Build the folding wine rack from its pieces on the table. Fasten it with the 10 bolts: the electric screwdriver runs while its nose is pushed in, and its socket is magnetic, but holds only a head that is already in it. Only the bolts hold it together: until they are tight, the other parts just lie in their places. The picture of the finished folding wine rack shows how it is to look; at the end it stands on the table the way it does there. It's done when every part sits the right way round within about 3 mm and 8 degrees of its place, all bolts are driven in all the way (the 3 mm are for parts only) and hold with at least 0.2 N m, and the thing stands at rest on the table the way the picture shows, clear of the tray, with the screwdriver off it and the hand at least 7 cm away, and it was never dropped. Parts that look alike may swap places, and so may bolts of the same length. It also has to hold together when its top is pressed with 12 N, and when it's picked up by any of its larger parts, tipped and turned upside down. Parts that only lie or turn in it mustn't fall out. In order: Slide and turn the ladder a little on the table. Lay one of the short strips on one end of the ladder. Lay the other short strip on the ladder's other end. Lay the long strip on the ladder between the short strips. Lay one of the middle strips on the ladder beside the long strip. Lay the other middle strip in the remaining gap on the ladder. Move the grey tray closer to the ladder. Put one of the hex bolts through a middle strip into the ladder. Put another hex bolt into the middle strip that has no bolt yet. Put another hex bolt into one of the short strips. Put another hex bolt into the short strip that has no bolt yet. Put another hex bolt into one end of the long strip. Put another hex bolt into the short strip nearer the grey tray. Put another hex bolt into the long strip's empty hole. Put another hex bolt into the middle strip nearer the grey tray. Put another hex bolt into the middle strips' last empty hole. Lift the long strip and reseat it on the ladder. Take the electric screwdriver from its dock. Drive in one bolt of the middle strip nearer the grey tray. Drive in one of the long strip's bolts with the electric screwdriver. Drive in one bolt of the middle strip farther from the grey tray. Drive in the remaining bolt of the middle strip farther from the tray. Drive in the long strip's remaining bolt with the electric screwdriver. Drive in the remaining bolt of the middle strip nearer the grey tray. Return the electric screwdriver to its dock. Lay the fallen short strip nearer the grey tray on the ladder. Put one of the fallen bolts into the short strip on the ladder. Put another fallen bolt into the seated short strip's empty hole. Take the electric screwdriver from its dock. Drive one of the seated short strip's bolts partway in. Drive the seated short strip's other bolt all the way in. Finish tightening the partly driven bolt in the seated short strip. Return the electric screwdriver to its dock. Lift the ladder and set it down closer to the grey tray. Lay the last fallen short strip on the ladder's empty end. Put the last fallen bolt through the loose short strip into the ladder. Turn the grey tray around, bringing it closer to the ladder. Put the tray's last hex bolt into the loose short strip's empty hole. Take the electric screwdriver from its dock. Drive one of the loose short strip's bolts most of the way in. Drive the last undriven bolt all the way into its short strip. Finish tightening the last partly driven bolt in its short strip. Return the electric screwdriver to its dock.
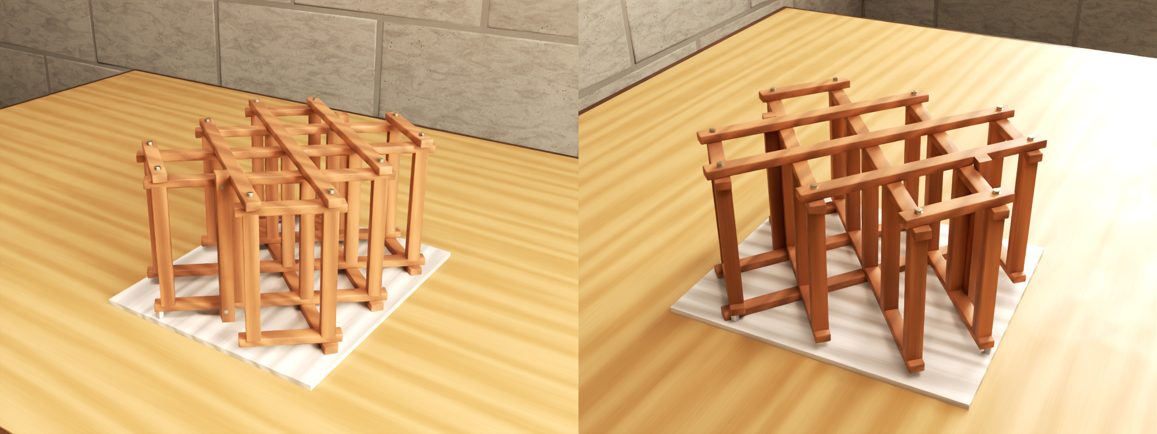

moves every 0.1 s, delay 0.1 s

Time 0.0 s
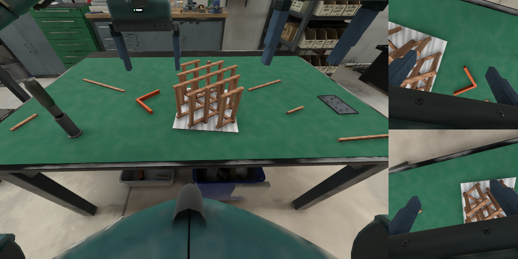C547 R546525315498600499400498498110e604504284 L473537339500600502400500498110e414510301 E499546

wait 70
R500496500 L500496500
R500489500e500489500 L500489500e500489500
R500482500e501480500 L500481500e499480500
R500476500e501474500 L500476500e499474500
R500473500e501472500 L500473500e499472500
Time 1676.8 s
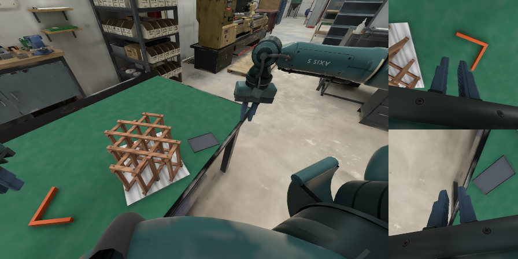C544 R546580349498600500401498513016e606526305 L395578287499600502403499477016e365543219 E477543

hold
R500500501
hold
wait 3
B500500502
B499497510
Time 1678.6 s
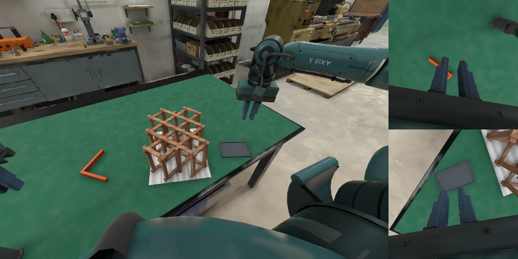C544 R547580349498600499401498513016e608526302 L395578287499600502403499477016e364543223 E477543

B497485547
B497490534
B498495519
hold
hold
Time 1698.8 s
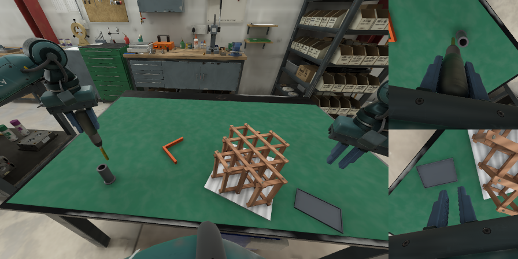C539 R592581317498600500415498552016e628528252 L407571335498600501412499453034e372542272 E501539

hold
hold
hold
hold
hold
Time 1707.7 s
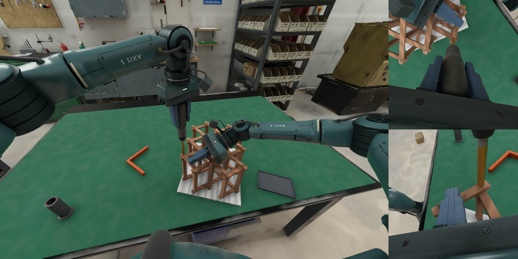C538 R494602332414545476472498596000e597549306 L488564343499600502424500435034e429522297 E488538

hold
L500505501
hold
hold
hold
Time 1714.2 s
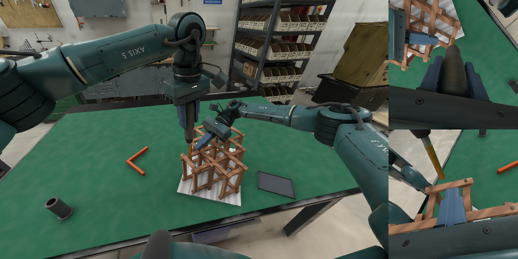C538 R500597343429547447440499580000e582548314 L495559333499600501424500434034e431521296 E488538

R481503480500488500500 L508499490
R485507483500491501500 L503499496
R491511490 L501499498
R496512495
R499510499
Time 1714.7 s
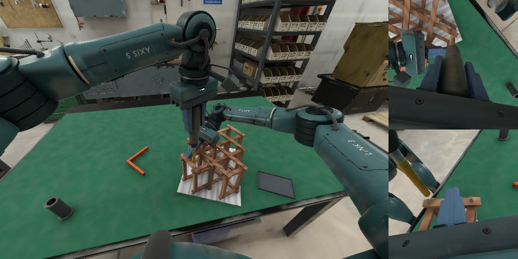C538 R493600336438546437428498569000e572551317 L498558329498600501424499435034e433520296 E488538

R499509500e496501501
R500507500
R500506499500500499500
R501507499 L500500501
hold
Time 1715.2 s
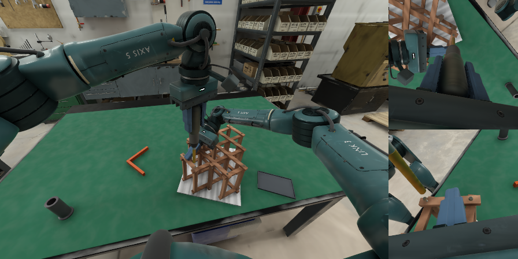C538 R492602336437546437428498570000e571552318 L498558329498600501424500435034e432520296 E488538

R501507500
hold
hold
hold
hold
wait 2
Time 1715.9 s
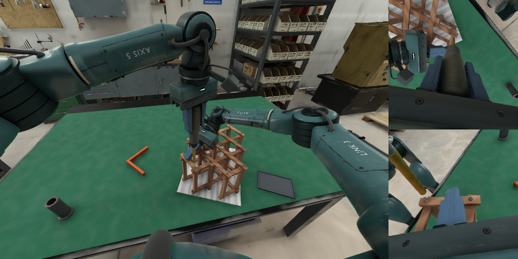C538 R492602336437545437428498570000e571552318 L498558329498600501424499435034e432520296 E488538

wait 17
L501503499
L502507498
L503509498
L502508498
L501507499
L500506500
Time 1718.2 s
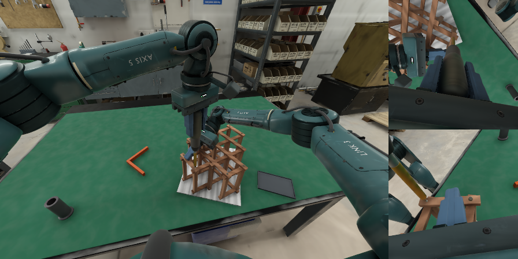C538 R492602336437545437428498570000e571552318 L499562328498600502424500435034e432522297 E488538

L500506501
L500505501
L500505501
hold
hold
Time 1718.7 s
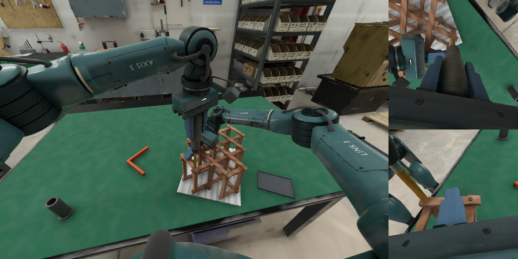C538 R492602336437545437428498570000e571552318 L499564328498600502424500434034e432523297 E488538

L500504501
hold
hold
L500505501
hold
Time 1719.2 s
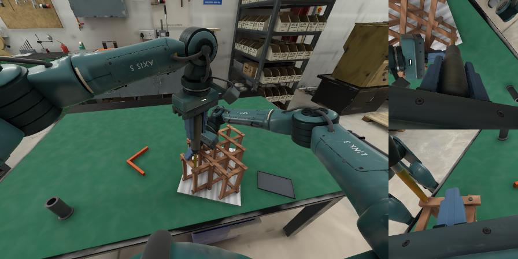C538 R492602336437545437428498570000e571552318 L499564328498600502424500434034e432523297 E488538

hold
hold
hold
hold
hold
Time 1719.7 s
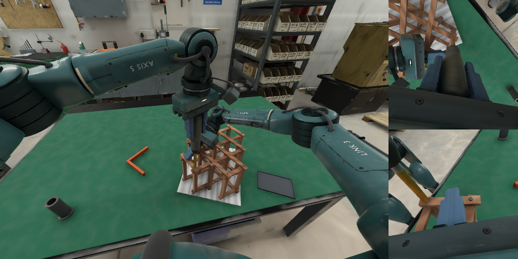C538 R492602336437545437428498570000e571552318 L499564328498600502424500434034e432523297 E488538

L500505501
hold
hold
hold
hold
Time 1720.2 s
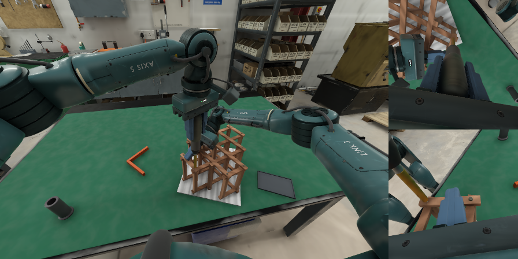C538 R492602336437545437428498570000e571552318 L499564328498600502425500434034e432523297 E488538

hold
hold
hold
hold
Le499509501
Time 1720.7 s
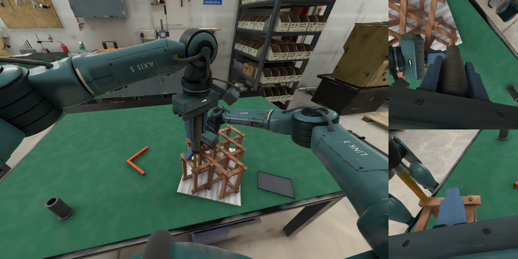C538 R492602336437545437428498570000e571552318 L499564328498600502425500434034e432523297 E488538

hold
hold
hold
hold
L500505501
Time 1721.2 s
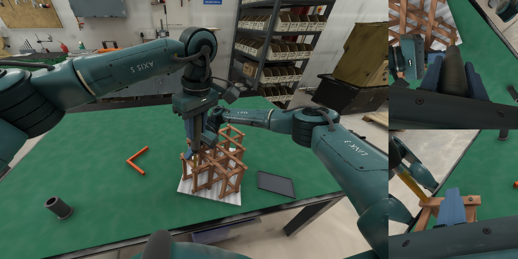C538 R492602336437545437428498570000e571552318 L499564328498600502425500434034e432524297 E488538

hold
hold
hold
hold
hold
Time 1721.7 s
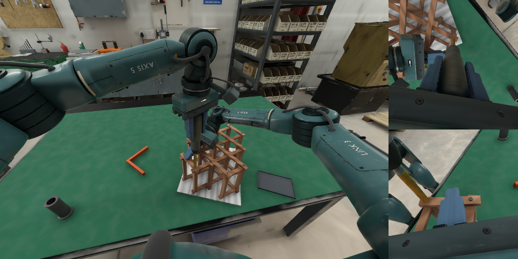C538 R492602336437545437428498570000e571552318 L499564328498600502425500434034e432525297 E488538

L500505501
hold
hold
hold
hold
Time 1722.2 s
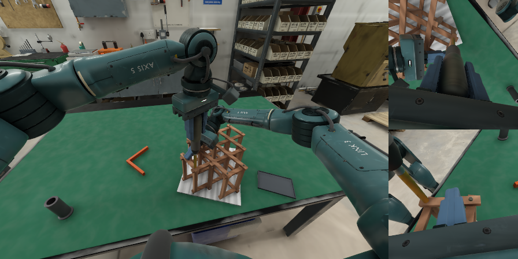C538 R492602336437545437428498570000e571552318 L499564328498600502425500434034e432525297 E488538

L500505501
hold
hold
hold
hold
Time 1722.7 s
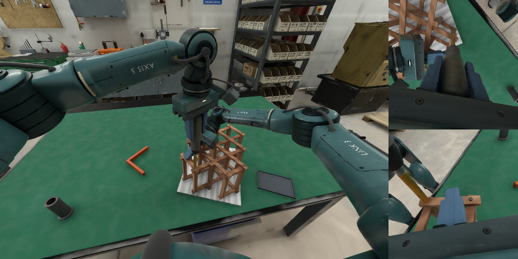C538 R492602336437545437428498570000e571552318 L499565328498600502425500434034e432525297 E488538

hold
L500505501
hold
hold
hold
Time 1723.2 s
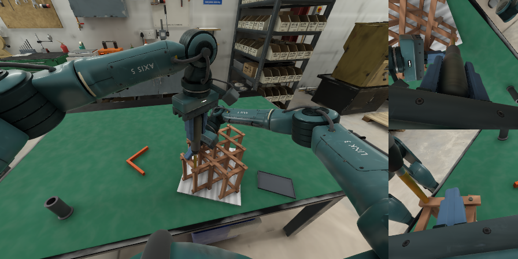C538 R492602336437545437428498570000e571552318 L499565328498600502425500434034e432525297 E488538

hold
L500505501
hold
hold
hold
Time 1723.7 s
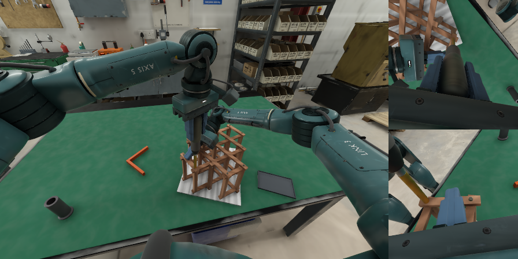C538 R492602336437545437428498570000e571552318 L499565328498600502425500434034e432525298 E488538

hold
hold
hold
L500505501
hold
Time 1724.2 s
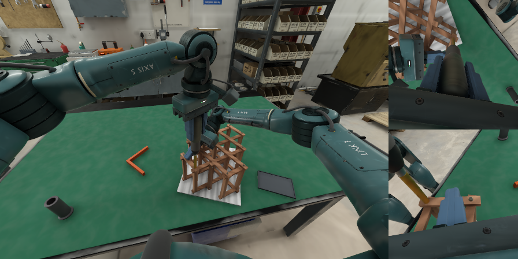C538 R492602336437545437428498570000e571552318 L499565328498600502425500434034e432525298 E488538

hold
hold
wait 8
L500502501
L500499501
L500498501
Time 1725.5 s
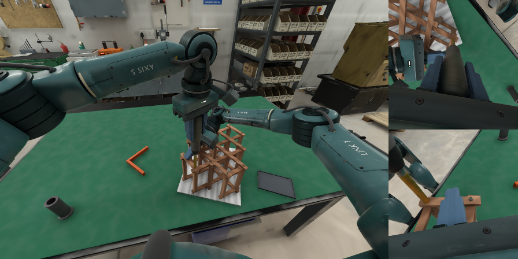C538 R492602336437545437428498570000e571552318 L499565328498600502425500434034e432525297 E488538

L500497501
L500494501
L500492500
L500489500
L500491501e501492498
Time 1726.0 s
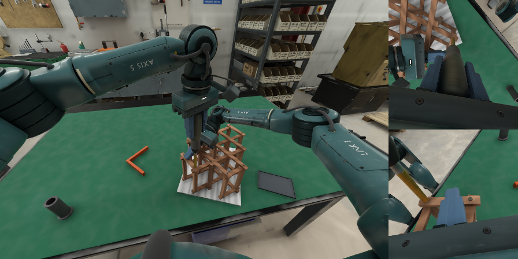C538 R492602336437545437428498570000e571552318 L499563328498600501424499434034e432524297 E488538

L500494502
hold
hold
hold
hold
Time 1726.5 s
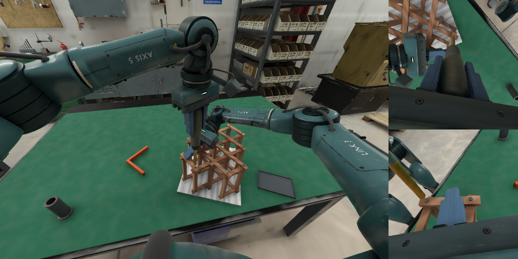C538 R492602336437545437428498570000e571552318 L499560328498600501424500435034e433522297 E488538

L500499500
hold
hold
hold
hold
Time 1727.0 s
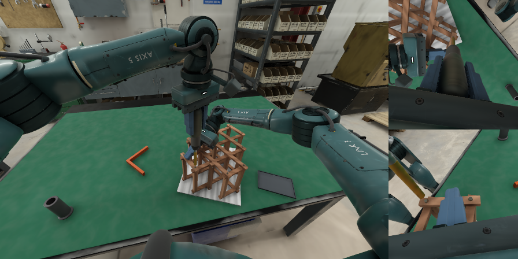C538 R492602336437545437428498570000e571552318 L499560328498600501424499435034e433522297 E488538

R502505500 L499498501
R502502500 L494495500
R501497500 L487493499e487493497
R501492500 L481494499e481488494
R503487501 L475496502
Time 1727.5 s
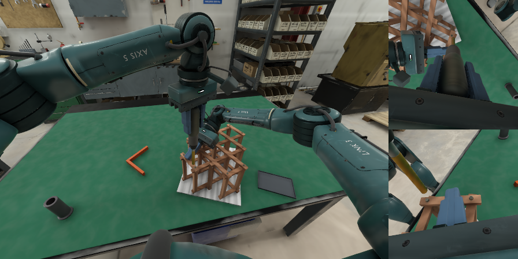C538 R492602335438546437428499570000e571551318 L497559327498600501424499435034e430521296 E488538

R510488503501498499500 L477498509
R518491506503495498500 L483499521
R526496509505492496500 L491499529499500500500
R532500510506490495500 L498499531
R530502509505490496500 L500500526
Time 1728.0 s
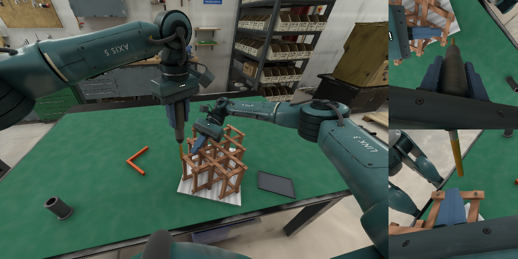C538 R499597338444551435424498565000e573547318 L487558335498600501424499435034e426519295 E488538

R524505508503493497500 L500500518
R515509504502496498500 L500499509
R507512502 L501499503
R502511500500499500500
R500509500 L500499500
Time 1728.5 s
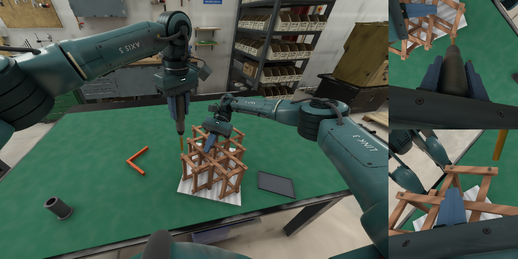C538 R510600341453557433417498556000e572547318 L487558344498600501424499435034e431520296 E488538

R500508500
R500506499
R500507499e499499500
Le498498499
R500508500
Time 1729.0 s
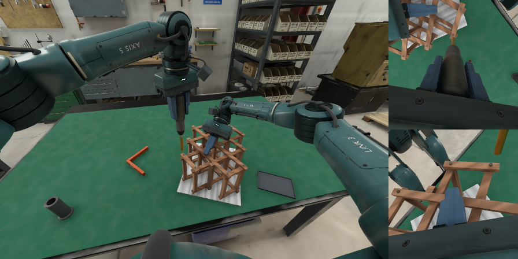C538 R510602342453556432417498556000e571548318 L487558344498600501424499435034e431520296 E488538

hold
hold
hold
hold
hold
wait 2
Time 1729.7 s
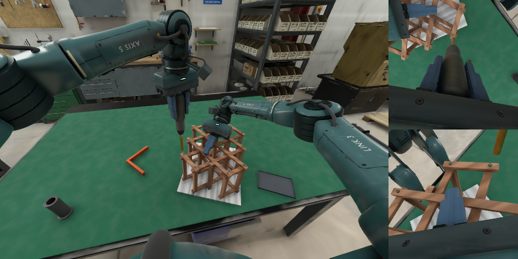C538 R510602342453556432417498555000e571548319 L487557344498600501424499435034e431519296 E488538

hold
hold
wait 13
L501502500
L502507499
L502510499
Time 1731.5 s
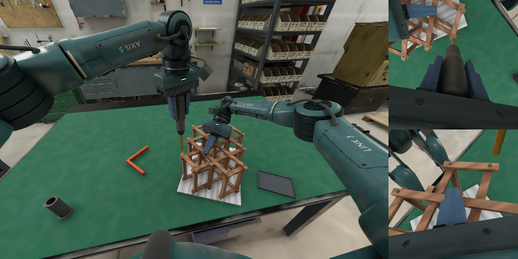C538 R510602342453556432417498555000e571548319 L488558343498600501424499435034e431519296 E488538

L502509499
L502508499500500499500
L501507500
L500506501500500500500
L501505501
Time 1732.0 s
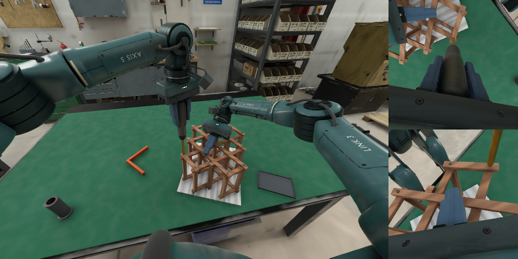C538 R510602342453556432417498555000e571548319 L488562343499600501424500435034e430522296 E488538

L501505501
L500507501
L500505501
L500504501
hold
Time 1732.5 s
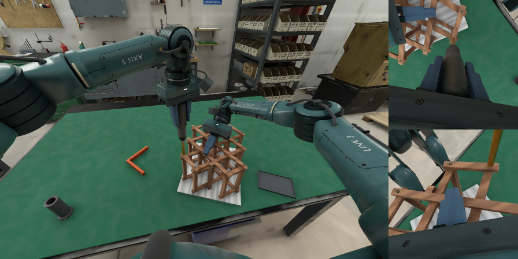C538 R510602342453556432417498556000e571548319 L488564343499600501424500435034e430523297 E488538

L500505501
hold
L500505501
hold
L500505501
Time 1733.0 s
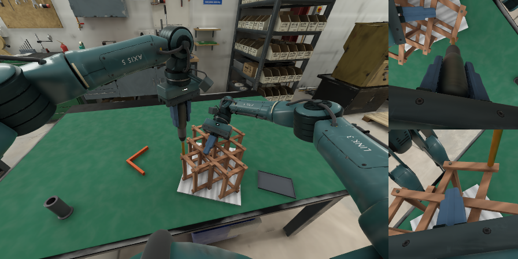C538 R510602342453556432417498556000e571548319 L488564343499600501424500435034e430523297 E488538

hold
L500505501
hold
hold
L500505501
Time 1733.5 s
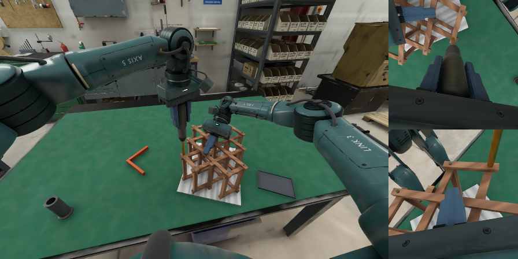C538 R510602342453556432417498556000e571548319 L488564343499600501424500435034e430523297 E488538

hold
hold
L500505501
hold
hold
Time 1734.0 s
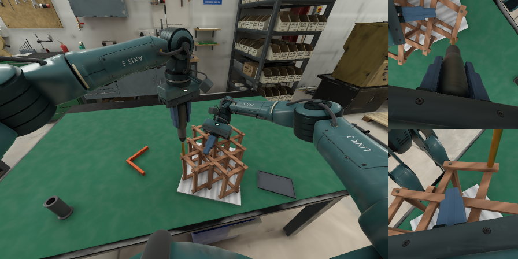C538 R510602342453556432417498556000e571548319 L488565343498600501424500434034e430523297 E488538

hold
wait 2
Le499508502
hold
L500503501
L500501501
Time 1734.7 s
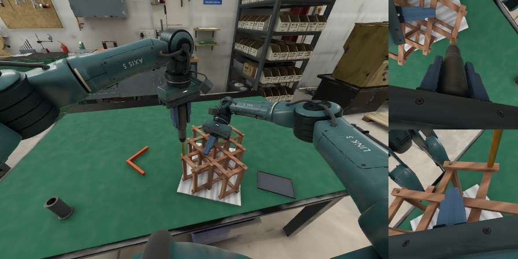C538 R510602342453556432417498556000e570548319 L488565343499600501424500435034e430525297 E488538

L500498501
L500497501
L500495501
L500492501
L501490501
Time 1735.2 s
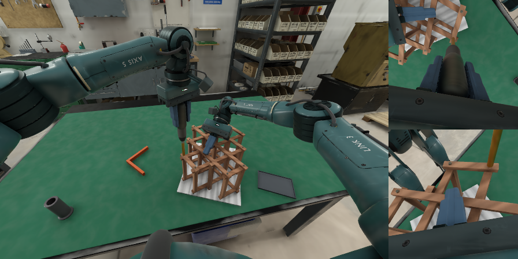C538 R510602342453556432417498555000e570548318 L488564343499600501424500435034e430524297 E488538

L501491501
L500493501
hold
hold
hold
hold
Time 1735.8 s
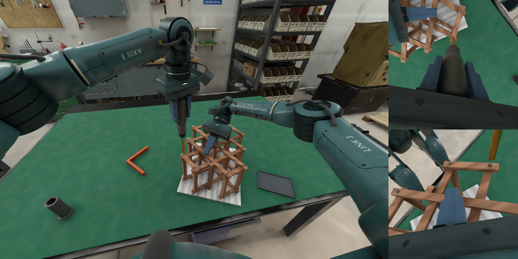C538 R510602342453556432417498555000e570548319 L488560343499600501424500435034e431522297 E488538

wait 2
R501507499 L500498501
R501506499 L501494501
R501503499 L501486500
R500498499 L501478500
R500492500 L500478500
R501485501 L500484500e503488497
